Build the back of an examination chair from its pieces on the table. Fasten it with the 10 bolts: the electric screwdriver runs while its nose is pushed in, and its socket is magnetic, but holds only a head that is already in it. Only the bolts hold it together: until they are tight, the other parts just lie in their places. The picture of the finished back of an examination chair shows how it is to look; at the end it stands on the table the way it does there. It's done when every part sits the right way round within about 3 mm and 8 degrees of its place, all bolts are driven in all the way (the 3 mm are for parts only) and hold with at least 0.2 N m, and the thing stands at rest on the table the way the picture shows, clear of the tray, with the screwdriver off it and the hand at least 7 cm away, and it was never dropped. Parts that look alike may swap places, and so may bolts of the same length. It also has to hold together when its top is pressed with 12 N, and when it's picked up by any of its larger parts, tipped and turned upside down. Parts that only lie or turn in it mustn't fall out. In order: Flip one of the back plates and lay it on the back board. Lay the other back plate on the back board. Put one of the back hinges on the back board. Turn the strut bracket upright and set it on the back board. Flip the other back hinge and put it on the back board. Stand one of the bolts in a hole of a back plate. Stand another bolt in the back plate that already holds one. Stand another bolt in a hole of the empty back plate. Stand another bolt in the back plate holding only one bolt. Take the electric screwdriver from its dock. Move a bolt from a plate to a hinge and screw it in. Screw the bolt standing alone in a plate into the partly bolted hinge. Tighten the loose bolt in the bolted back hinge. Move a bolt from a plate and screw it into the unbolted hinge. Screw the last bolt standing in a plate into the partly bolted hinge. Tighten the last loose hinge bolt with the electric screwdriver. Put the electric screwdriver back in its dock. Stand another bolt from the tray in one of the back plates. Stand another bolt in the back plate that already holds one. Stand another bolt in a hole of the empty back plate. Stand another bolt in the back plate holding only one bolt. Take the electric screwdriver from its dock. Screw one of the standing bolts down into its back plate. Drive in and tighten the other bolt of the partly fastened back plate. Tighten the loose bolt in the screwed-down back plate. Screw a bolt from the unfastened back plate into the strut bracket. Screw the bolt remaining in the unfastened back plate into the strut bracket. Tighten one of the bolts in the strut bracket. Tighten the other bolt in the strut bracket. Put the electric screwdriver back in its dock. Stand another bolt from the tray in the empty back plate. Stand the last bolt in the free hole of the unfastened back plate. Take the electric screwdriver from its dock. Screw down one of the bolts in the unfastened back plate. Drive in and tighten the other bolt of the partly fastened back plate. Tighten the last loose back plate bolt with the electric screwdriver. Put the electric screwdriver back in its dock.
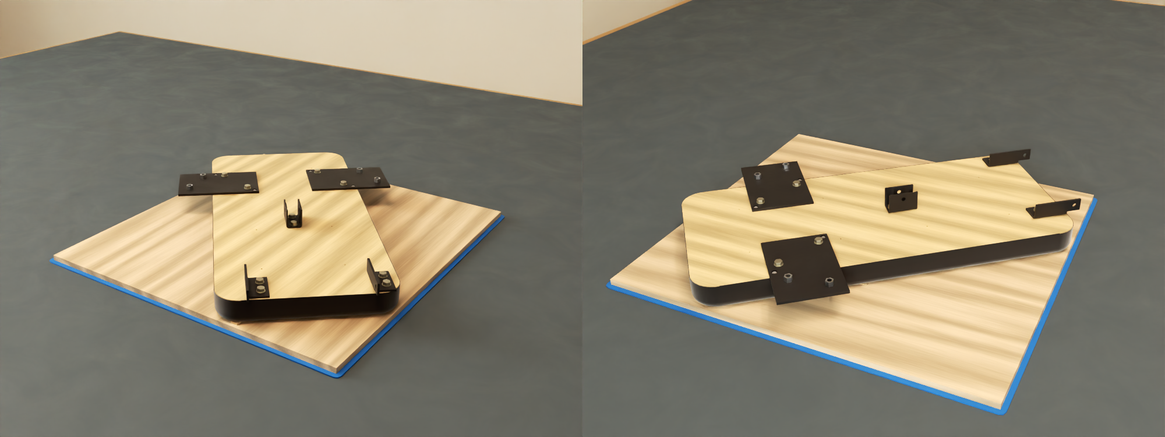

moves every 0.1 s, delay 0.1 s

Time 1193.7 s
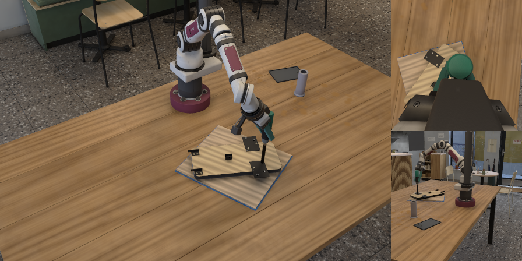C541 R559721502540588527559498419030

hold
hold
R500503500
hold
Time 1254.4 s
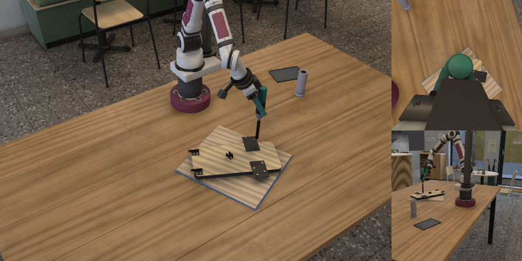C541 R556713525547588510524498403030

R501476500500499499500
R501465500
R500456499
R496451497500500499500
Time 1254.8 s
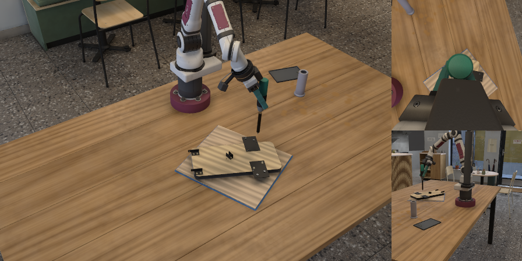C541 R556706525548587510525498403030

R488452497499500498500
R478458495498500498500
R464475488496500497500
R453493483495500496500
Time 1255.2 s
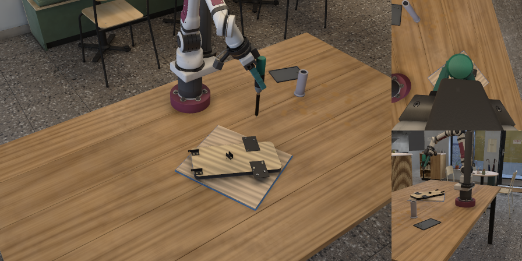C541 R550683523549587508524496403030

R451506483494500496500
R457516485493500497500
R473532489495500498500
R486547494497500499500
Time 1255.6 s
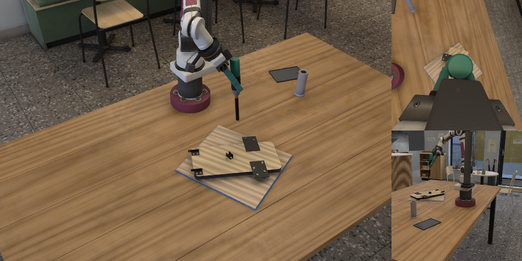C541 R531684516556583501524485404030

R492552498
R494550501
R496543501500501501500
R497534501
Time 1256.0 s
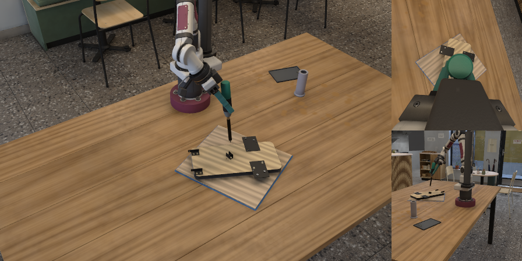C541 R527706515557582499524482404030

R498523501
R499514500
hold
R500501501500500501500
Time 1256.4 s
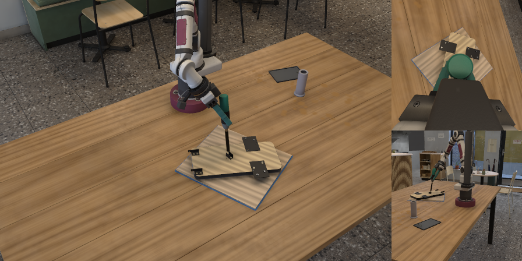C541 R526717515556583498523482404030

hold
hold
hold
hold
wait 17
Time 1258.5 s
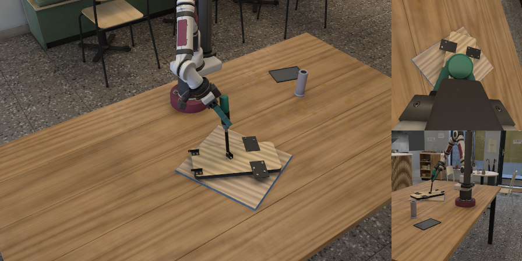C541 R526717515556583498523483404030

hold
hold
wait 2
R499500499
hold
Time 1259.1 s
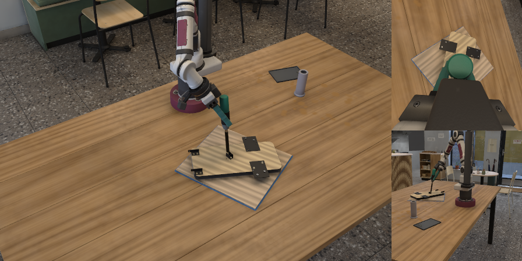C541 R526717515556583498523483404030

R499500500499501500500
R500501500
R500502500500500500500
hold
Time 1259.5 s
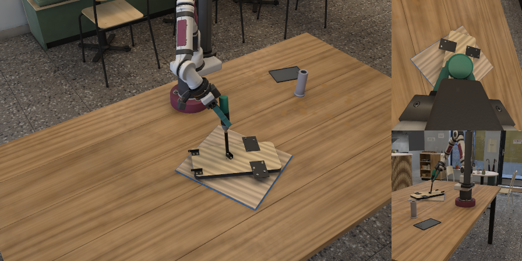C541 R526718515555583497522482404030

R500501500
R500502500
R500502500
R500502500
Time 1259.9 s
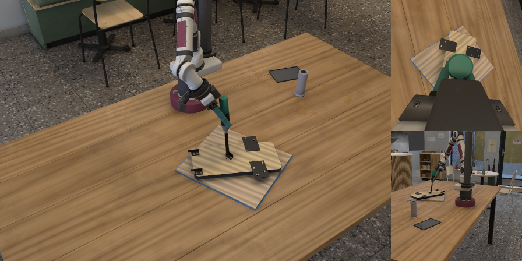C541 R526719515556583497522482404030

R500502500501500501500
R501501499502500501500
R502501498503500502500
R503500497504500503500
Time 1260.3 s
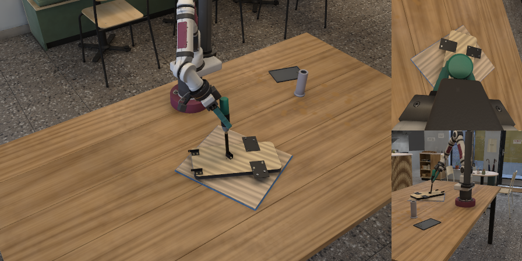C541 R526719515555583499523483404030

R505499495505500504500
R506499494506500504500
R505500494506500504500
R504500495505501503500
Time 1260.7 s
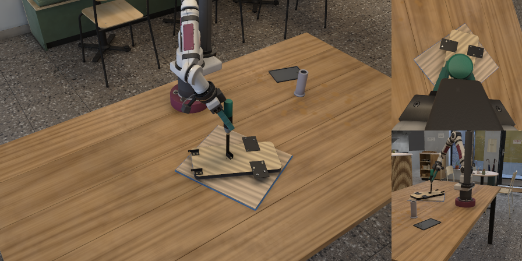C541 R528719513550586506524493403030

R503501497503501502500
hold
hold
R500500500
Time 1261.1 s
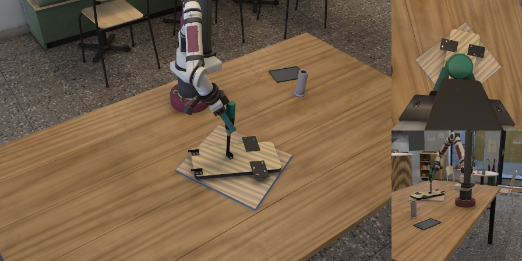C541 R529719511547588510523498403030

hold
hold
hold
hold
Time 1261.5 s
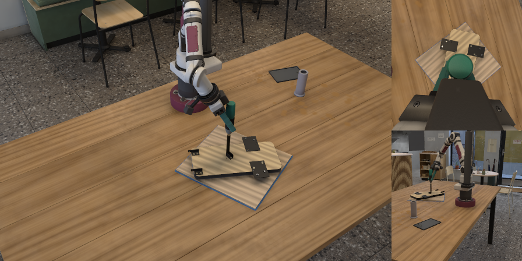C541 R529719511547588510523498403030

hold
R500499499
R500499498
R499499496
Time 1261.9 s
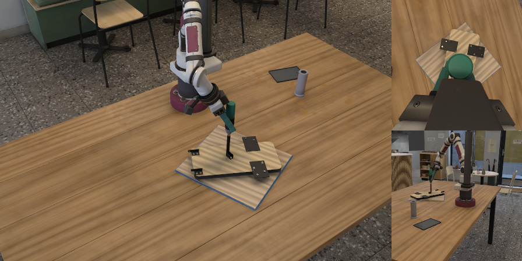C541 R529719511547588510523498403030

R498499495
R497499494499500499500
R498499493
R499499492
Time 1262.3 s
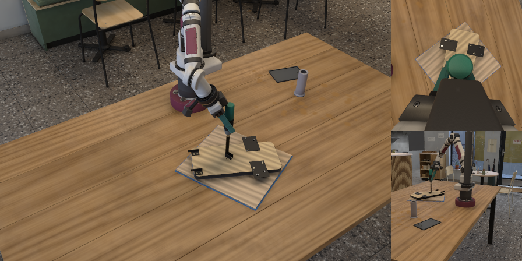C541 R528719509547587511523500403030

R500499493
R501499495
R500499497
hold
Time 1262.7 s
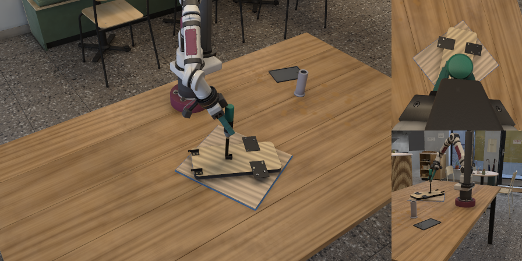C541 R528719507547588510523499403030

hold
hold
hold
hold
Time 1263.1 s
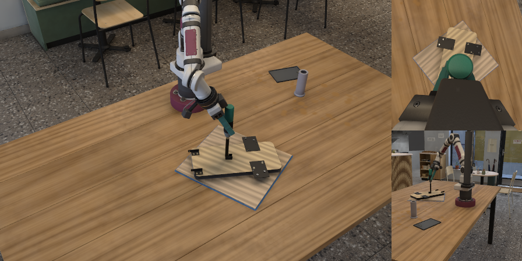C541 R527719507547588510523499403030

hold
hold
R500500500
R500501500
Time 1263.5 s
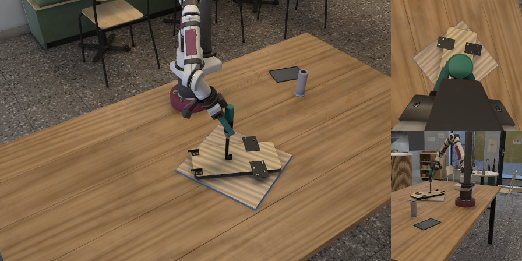C541 R528719507547588510523499403030

R500502500
R501502501
hold
R501501499
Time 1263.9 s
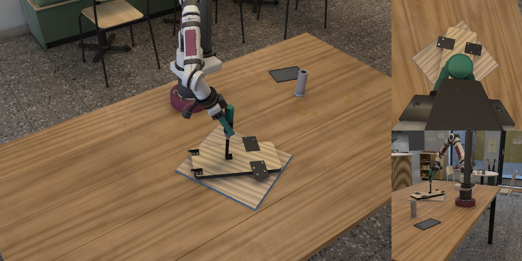C541 R528720507547588510523498403030

R500501498
R499500498
R498500499
R497500500
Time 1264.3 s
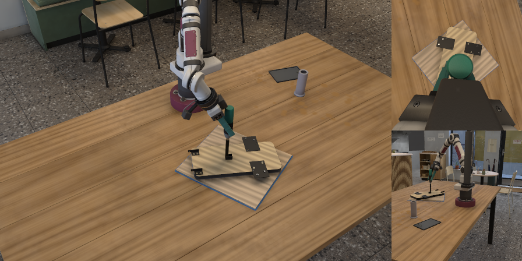C541 R527720507548587510523499403030

hold
R500500501
R502500501
R503500500
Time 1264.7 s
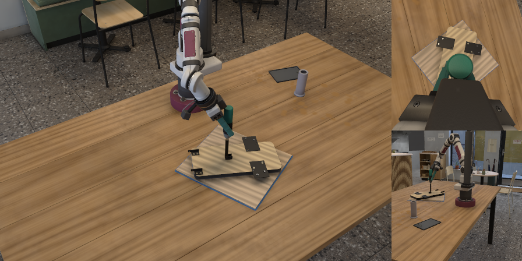C541 R527720507548587510523498403030

R502500499
R501500498
R500500498
R499500498
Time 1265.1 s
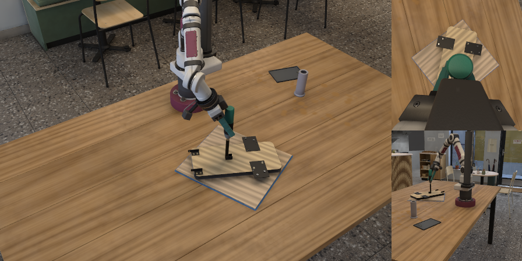C541 R528720507547588511523499403030

R498500499
R499500500
hold
R500500501
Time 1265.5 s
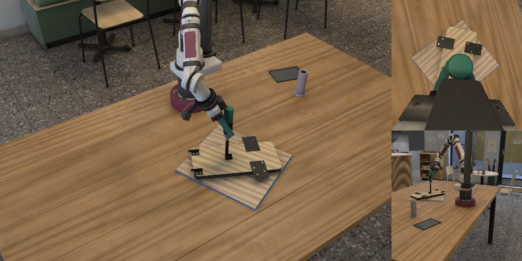C541 R527720506548587510523499403030

hold
hold
hold
hold
